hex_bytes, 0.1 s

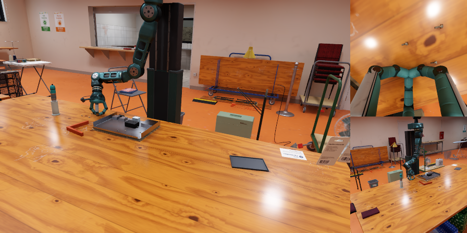R -475 494 1335, 0 100 0, -19 0 98, 0, tips 0 -8 136, 7 4 136, -8 4 136. Base. Camera 494, 2 34 94, 100 -5 0

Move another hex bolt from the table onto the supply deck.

8007FE79D800800800FFF800800800800800800800800800800800800
